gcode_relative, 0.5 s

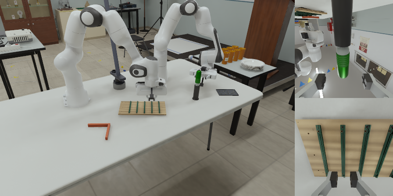R 411 33 77, 2 0 -100, -56 -83 -1, 22. L 442 446 147, 50 -87 0, 87 50 0, 64. Camera 1429 -676 786, -73 48 -49, 55 83 0

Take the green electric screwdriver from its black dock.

T1 G91 G1 X0.0 Y-0.1 Z0.0
T2 G91 G1 X1.0 Y-3.1 Z-1.0
